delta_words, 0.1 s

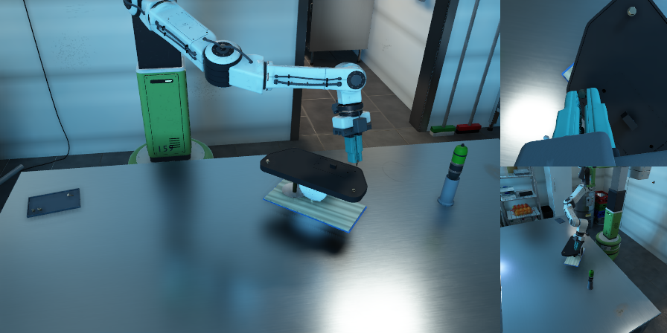R 294 671 1068, 15 94 -30, -89 0 -45, 8. Base. Camera 844, 0 55 84, 100 0 0

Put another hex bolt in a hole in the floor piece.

R down 3 away 1 close 2 B500500500
